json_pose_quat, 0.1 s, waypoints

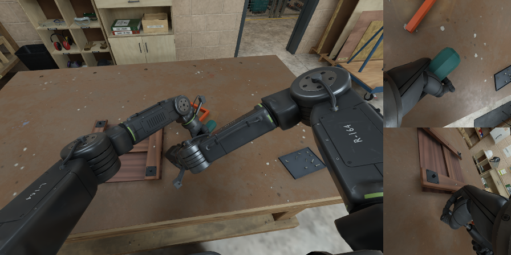R 439 4 43, 9 -12 -99, 73 68 -2, 0, tips 16 35 90, 16 45 91, 6 37 53, -8 36 47, -18 35 43. L 503 -147 70, -65 -69 -32, -45 1 89, 0, tips 14 -40 97, 19 -19 92, 5 -35 63, -8 -32 62, -19 -31 60. Base. Camera 133 -10 598, 65 -8 -76, -12 -99 0
{"right": {"position": [0.439, 0.004, 0.043], "rotation": [0.066, 0.397, 0.915, -0.040], "gripper": 0.000, "thumb": [0.016, 0.035, 0.090], "index": [0.016, 0.045, 0.091], "middle": [0.006, 0.037, 0.053], "ring": [-0.008, 0.036, 0.047], "little": [-0.018, 0.035, 0.043]}, "left": {"position": [0.503, -0.147, 0.070], "rotation": [0.570, 0.694, -0.423, -0.117], "gripper": 0.000, "thumb": [0.014, -0.040, 0.097], "index": [0.019, -0.019, 0.092], "middle": [0.005, -0.035, 0.063], "ring": [-0.008, -0.032, 0.062], "little": [-0.019, -0.031, 0.060]}, "base": [0.000, 0.000, 0.000]}

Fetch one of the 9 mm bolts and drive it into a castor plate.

{"right": {"position": [0.439, 0.003, 0.044], "rotation": [0.066, 0.398, 0.914, -0.039], "thumb": [0.016, 0.045, 0.084], "index": [0.018, 0.035, 0.085], "middle": [0.006, 0.037, 0.054], "ring": [-0.008, 0.036, 0.049], "little": [-0.018, 0.034, 0.043]}, "left": {"position": [0.502, -0.146, 0.071], "rotation": [0.571, 0.697, -0.419, -0.115], "thumb": [0.019, -0.054, 0.091], "index": [0.022, -0.003, 0.076], "middle": [0.005, -0.035, 0.061], "ring": [-0.009, -0.034, 0.055], "little": [-0.018, -0.033, 0.050]}, "base": [0.000, 0.001, -0.001]}
